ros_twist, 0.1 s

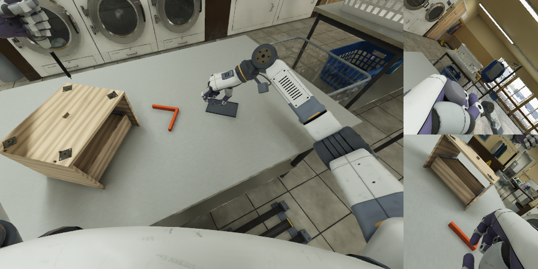R 579 4 154, 1 25 -97, -14 96 25, 5, tips 18 32 107, 18 62 108, 6 43 74, -10 40 66, -21 39 60. L 533 421 435, -34 -94 -1, -94 34 -6, 0, tips 35 -65 102, 20 -40 66, 5 -39 66, -10 -34 62, -22 -32 59. Base. Camera 123 7 584, 58 5 -81, 8 -100 0

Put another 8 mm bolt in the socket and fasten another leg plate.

right_twist: {linear: {x: 0.023, y: 0.000, z: -0.069}, angular: {x: -0.38, y: 0.31, z: -0.50}}
right_gripper: {position: 0.005}
right_thumb: {thumb_x: 0.000, thumb_y: 0.000, thumb_z: 0.000}
right_index: {index_x: 0.000, index_y: 0.000, index_z: 0.000}
right_middle: {middle_x: 0.000, middle_y: 0.000, middle_z: 0.000}
right_ring: {ring_x: 0.000, ring_y: 0.000, ring_z: 0.000}
right_little: {little_x: 0.000, little_y: 0.000, little_z: 0.000}
left_twist: {linear: {x: -0.009, y: 0.103, z: -0.078}, angular: {x: -0.07, y: -0.02, z: -0.10}}
left_gripper: {position: 0.000}
left_thumb: {thumb_x: 0.000, thumb_y: 0.000, thumb_z: 0.000}
left_index: {index_x: 0.000, index_y: 0.000, index_z: 0.000}
left_middle: {middle_x: 0.000, middle_y: 0.000, middle_z: 0.000}
left_ring: {ring_x: 0.000, ring_y: 0.000, ring_z: 0.000}
left_little: {little_x: 0.000, little_y: 0.000, little_z: 0.000}
cmd_vel: {linear: {x: 0.000, y: 0.000}, angular: {z: 0.00}}
